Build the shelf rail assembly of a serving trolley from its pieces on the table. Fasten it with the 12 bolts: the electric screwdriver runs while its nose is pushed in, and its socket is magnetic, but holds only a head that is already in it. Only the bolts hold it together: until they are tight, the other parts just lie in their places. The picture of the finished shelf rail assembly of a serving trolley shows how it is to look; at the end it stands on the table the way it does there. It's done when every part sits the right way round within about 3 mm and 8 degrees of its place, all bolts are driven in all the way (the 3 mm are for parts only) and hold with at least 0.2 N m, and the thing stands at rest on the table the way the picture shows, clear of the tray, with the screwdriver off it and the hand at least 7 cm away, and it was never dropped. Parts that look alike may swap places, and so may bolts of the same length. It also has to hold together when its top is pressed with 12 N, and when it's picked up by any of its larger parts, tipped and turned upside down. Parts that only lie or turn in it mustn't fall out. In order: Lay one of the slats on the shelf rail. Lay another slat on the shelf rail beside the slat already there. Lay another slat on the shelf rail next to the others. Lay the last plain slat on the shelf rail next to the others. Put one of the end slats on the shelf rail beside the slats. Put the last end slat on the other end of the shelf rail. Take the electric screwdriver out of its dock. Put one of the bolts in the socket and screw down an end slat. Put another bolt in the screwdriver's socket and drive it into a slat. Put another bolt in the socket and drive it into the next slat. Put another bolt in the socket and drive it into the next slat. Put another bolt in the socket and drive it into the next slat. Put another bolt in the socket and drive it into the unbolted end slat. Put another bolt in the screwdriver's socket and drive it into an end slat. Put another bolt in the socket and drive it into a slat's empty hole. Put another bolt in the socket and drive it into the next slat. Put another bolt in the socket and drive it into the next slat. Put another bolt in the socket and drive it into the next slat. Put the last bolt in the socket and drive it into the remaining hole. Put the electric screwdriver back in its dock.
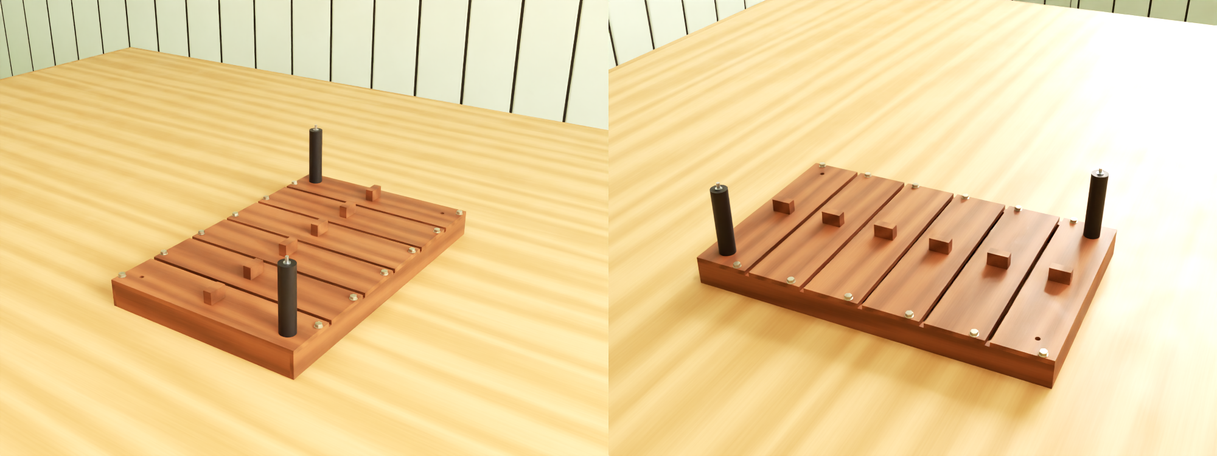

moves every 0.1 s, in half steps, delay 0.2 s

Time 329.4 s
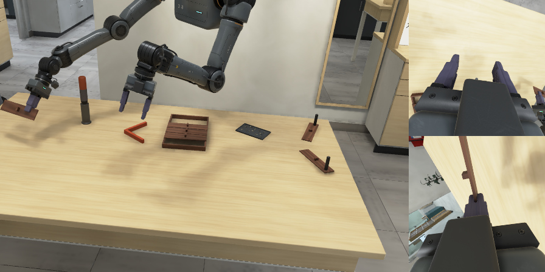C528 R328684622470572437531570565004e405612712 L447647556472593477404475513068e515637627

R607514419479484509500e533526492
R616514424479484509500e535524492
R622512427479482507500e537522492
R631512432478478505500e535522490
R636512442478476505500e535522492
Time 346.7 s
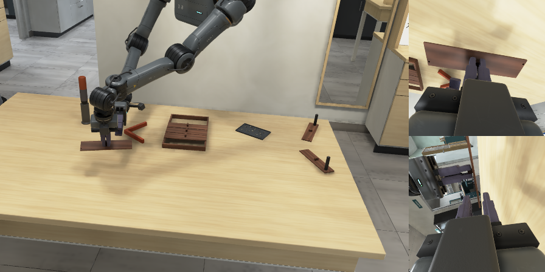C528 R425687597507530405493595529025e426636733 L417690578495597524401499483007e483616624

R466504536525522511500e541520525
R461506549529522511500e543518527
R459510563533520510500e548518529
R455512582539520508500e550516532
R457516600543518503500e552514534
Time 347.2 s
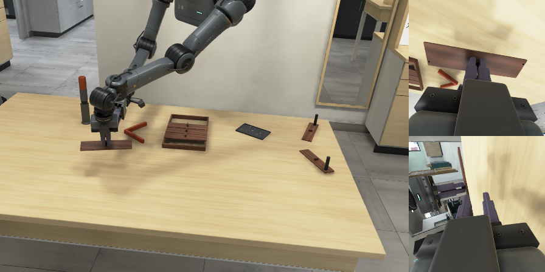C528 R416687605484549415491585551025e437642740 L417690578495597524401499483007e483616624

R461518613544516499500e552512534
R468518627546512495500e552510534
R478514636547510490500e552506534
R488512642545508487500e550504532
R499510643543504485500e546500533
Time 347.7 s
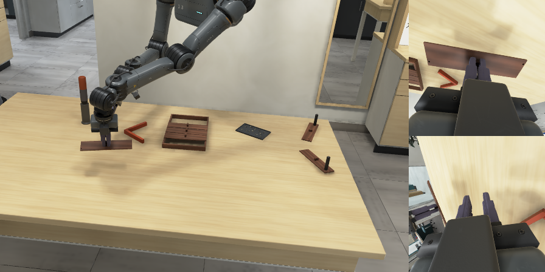C528 R405691634472578444499558581025e451645750 L417690578495597524401499483007e483616624

R506506640540502483500
R513498631536502482500
R516494621532502480500
R520492604526500481500e530496519
R522490588522500483500
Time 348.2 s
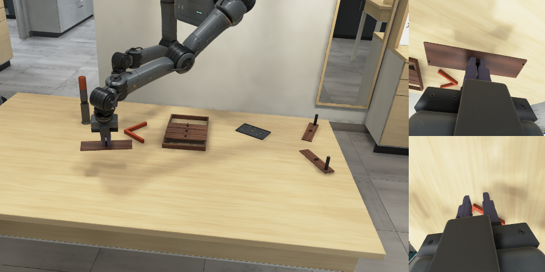C528 R405693673484597479508522597025e464645759 L417690578495597524401499483007e483616624

R518490570518500486500
R514492551513500488500
R509496529507500493500
R505500511
R498500504
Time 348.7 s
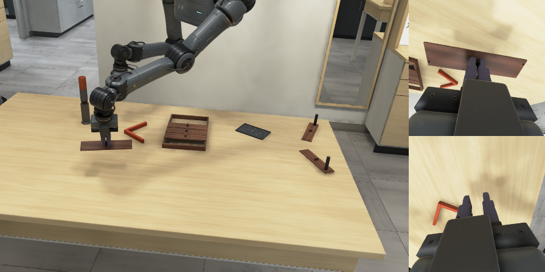C528 R410690696499600498510502600025e472644764 L417690578495597524401499483007e483616624

R498498500
hold
hold
hold
hold
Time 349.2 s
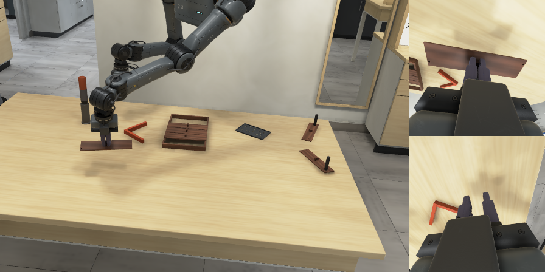C528 R411690698500600499509501600025e472644764 L417690578495597524401499483007e483616624

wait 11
B499499500
B495496502
B489491505
B482486508
B475480511
B469475513
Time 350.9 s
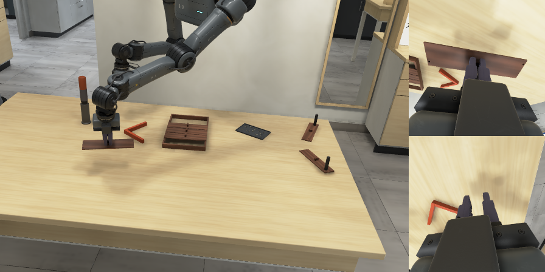C528 R411690700500600499508501600025e472644767 L419690581495597524402499482007e485616626

B463470516
B459467518
B455464520
B452461521
B450458522
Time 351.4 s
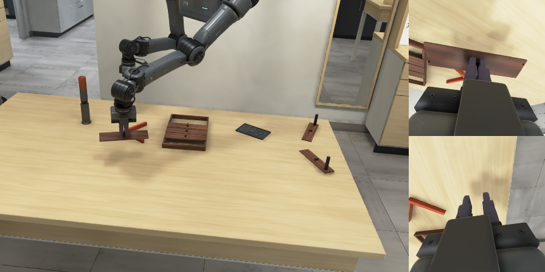C528 R417690720500600500503501600025e473644788 L432690601493597523403499476007e494616648

B449457523
B448457523
B448458523
B449459522
B452461521
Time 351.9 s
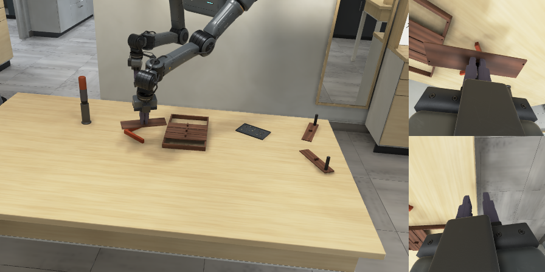C528 R423690748500600499494501600025e473644821 L448690631491597523405499468007e505616683

B455463520
B459466518
B463470516
B468475514
B475480511
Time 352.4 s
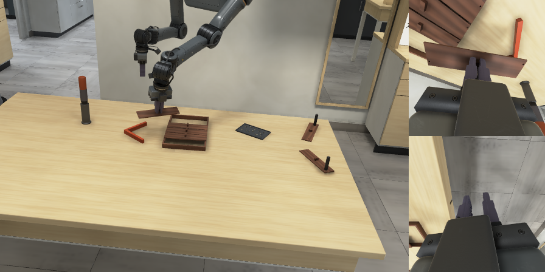C528 R426690774500600499486501599025e470644851 L460690659490597522408499461007e513616716

B481485508
B488490505
B495495503
hold
hold
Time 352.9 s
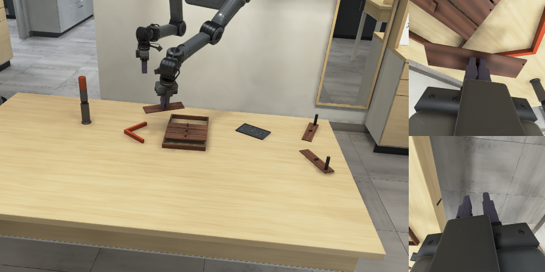C528 R426690785500600499483501598025e468644865 L464690672489597522409499458007e516616733

hold
L500502502
hold
hold
hold
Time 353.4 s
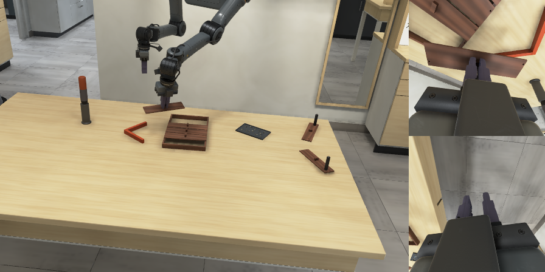C528 R426690785500600499483501598025e467644865 L465690671489597522409499458007e516616733

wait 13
L504500500500502500500
L516500500496508500500
L534502502490516499500
L559504503486526498500
L575504503481536496500
L587506502477544495500
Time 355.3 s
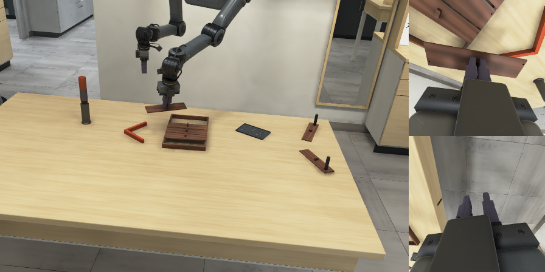C528 R426690785500600499483501598025e467644866 L468690671490598518407498464007e519621736

L585514504479544494500
L569528504485536494500
L548542500489524495500
L524550497494512499500
L508550499
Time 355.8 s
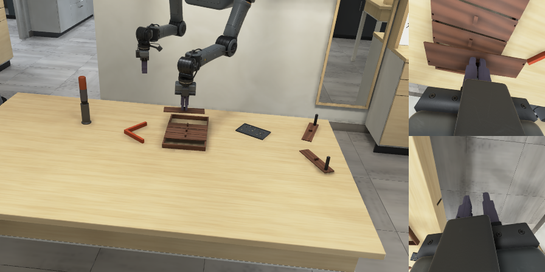C528 R426690785500600499483501598025e468644866 L490694672499600502400499501007e538636747

L500538500
L500522500
L502510500
hold
hold
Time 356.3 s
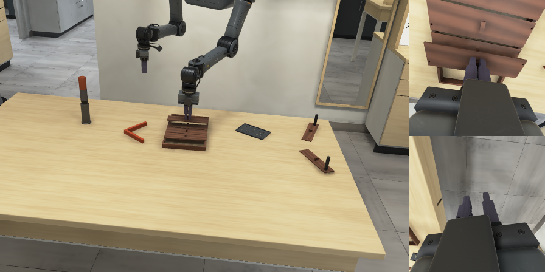C528 R426690785500600499483501598025e467644866 L493705672500600500400500506007e539637748

hold
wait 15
L500500504
L499500510
L500502520
L501504530
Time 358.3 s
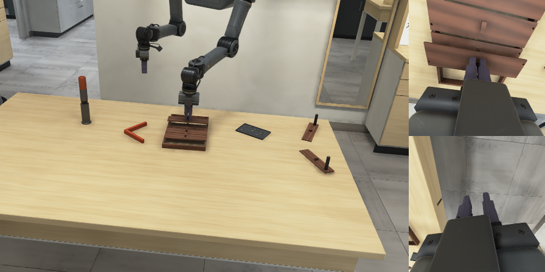C528 R426690785500600499483501598025e467644866 L493706673499600500400499506007e539637749

L504508536
L504510536502500498500
L501514528
L502520518
L501522510
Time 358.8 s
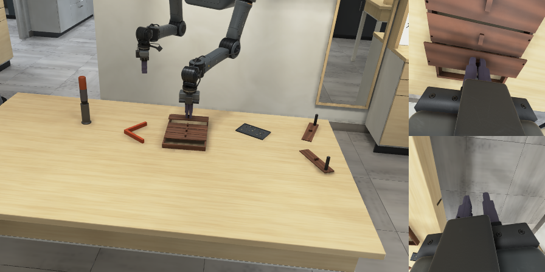C528 R426690785500600499483501598025e467644866 L494707681500600500400500506007e542640755

L503520506
L500516502
L500512500
hold
L500502500
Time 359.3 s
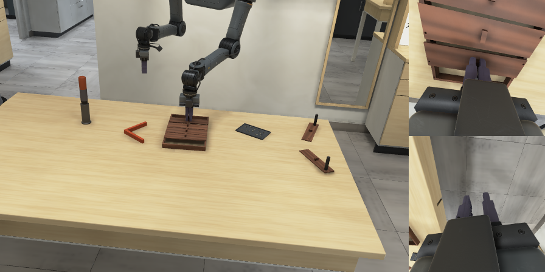C528 R426690785500600499483501598025e467644866 L494713683500600500400500506007e542641756

L500502500
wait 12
L500502500
L500502498
hold
hold
hold
hold
hold
hold
hold
hold
hold
hold
hold
L500502500500500500514
hold
hold
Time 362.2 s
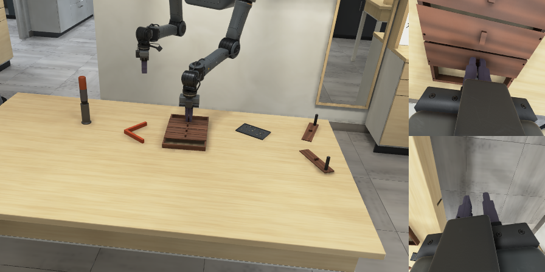C528 R426690785500600499483501598025e467644866 L494713683500600500400500506007e542640756

hold
hold
L500494500
L500488500500500500505
L500470498
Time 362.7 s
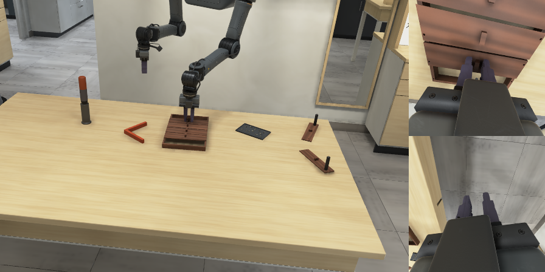C528 R426690785500600499483501598025e467644866 L494713683500600500400500506021e542640756

L500448498
L500432498
L500426500
L502436502
L500456502
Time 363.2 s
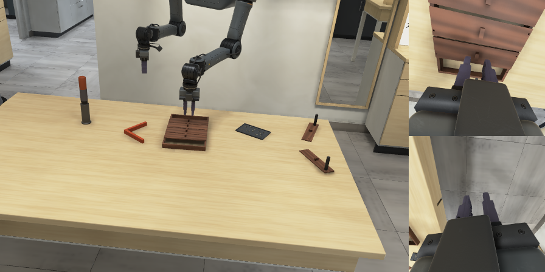C528 R426690785500600499483501598025e467644866 L494702683500600500400500506026e544641756

L500478502
L500492500
hold
hold
hold
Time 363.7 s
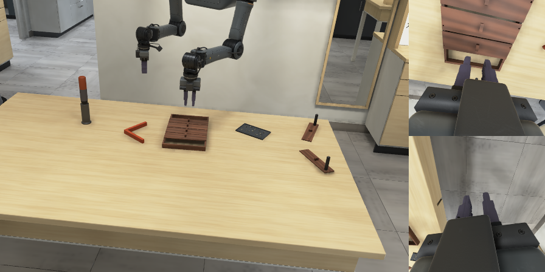C528 R426690785500600499483501598025e467644866 L494692683500600500400500506026e547641755

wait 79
B502503502
B506511507
B512522515
B519533522
B524542528
B527548532
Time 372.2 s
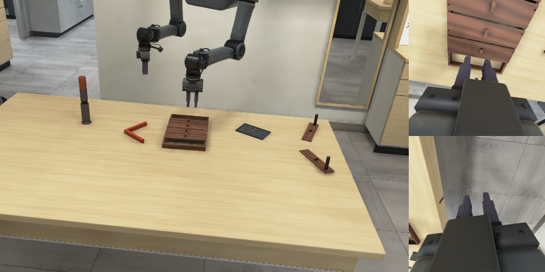C528 R429690779500600499480500598025e469644860 L499692678500600500400500504026e551641751

B529552535
B529553536
B528552535
B526548532
B523541528
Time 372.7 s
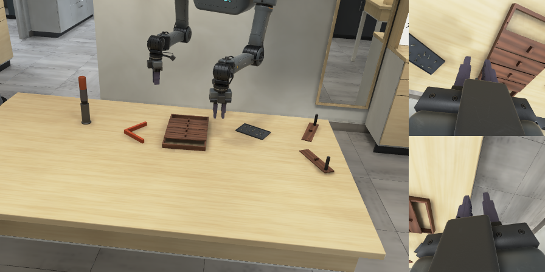C528 R450690740500600499468501595025e479644826 L532692649500600500400500491026e573641729

B519532522
B513522515
B506511508
hold
hold
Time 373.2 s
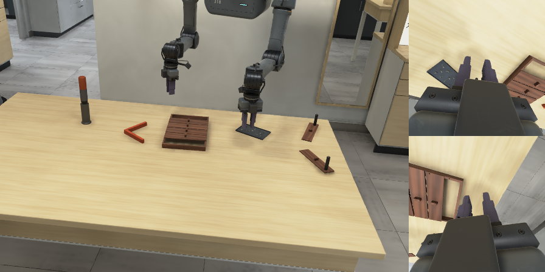C528 R470690712500600499459501591025e489644801 L561691630500600500402500481026e593641713

hold
hold
hold
hold
hold
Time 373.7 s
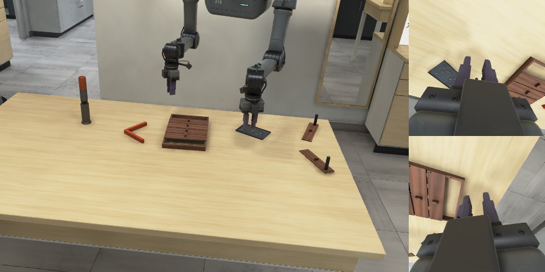C528 R470690712500600499459501591025e490644800 L561692630500600500402500481026e594641713

hold
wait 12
L502500500
L510500499500506500500
L522500495500512500505
L543500491500522500500
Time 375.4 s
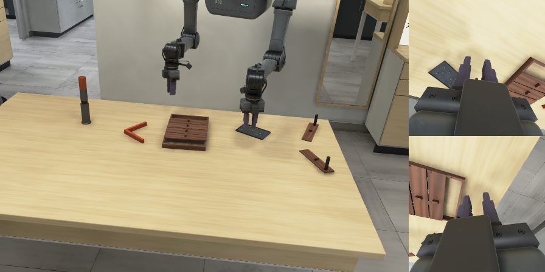C528 R470690712500600499459501591025e490644800 L561692630500600500402500481026e594641713

L565500486500534500500
L583502482498544500500
L594500481498550500505
L601498482500552498500
L602498480500552498497
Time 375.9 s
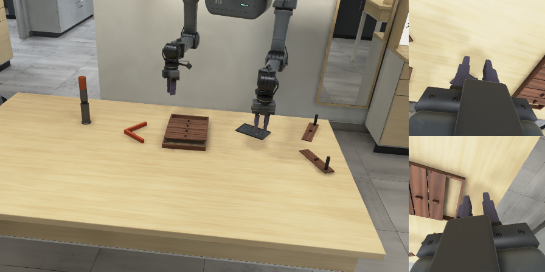C528 R470690712500600499459501591025e490644800 L576692627500600499400500508031e597642714

L600498480498552498500
L598498480498552500500
L598500480500552498500
L598500478498552498500
L600502478498552498500
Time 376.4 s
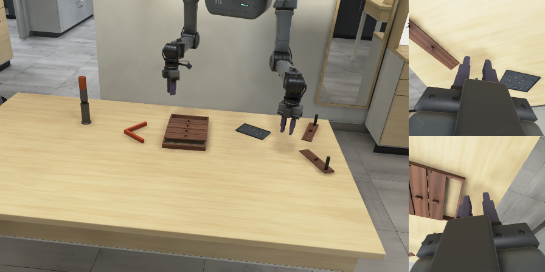C528 R470690712500600499459501591025e490644800 L604692622500600498417501555028e602641713

L598504478500552498500
L588510482500546498500
L575516483498538498500
L553528490500528498500
L532532494500516498500
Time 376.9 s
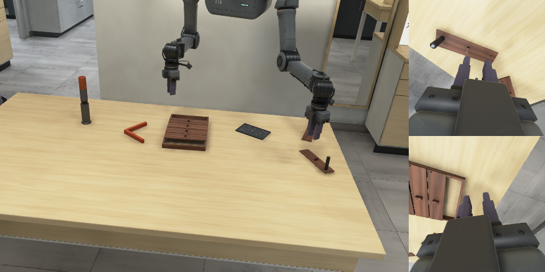C528 R470690712500600499459501591025e490644800 L631693616500600498453502588028e611638704

L512528497498508500500
L502522500
L500512500
hold
hold
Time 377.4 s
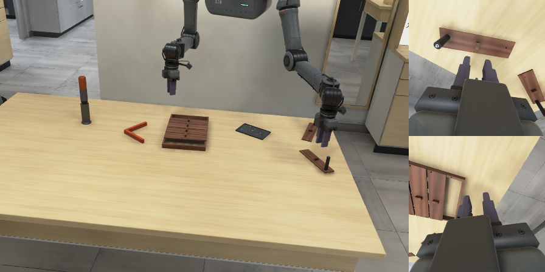C528 R470690712500600499459501591025e490644800 L639700614500600497467503594028e618635702

hold
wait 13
L500504500
L498514498
L496526496
L491538495
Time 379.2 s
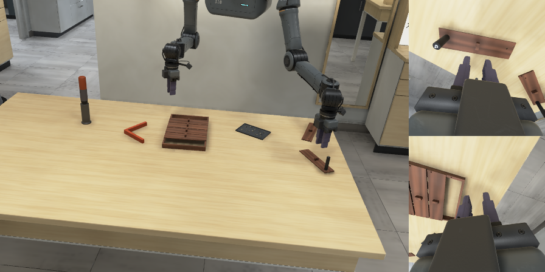C528 R470690712500600499459501591025e490644800 L639701614500600497467503594028e618635702

L489546493
L491550493500498500500
L493546495
L498536498
L500522500
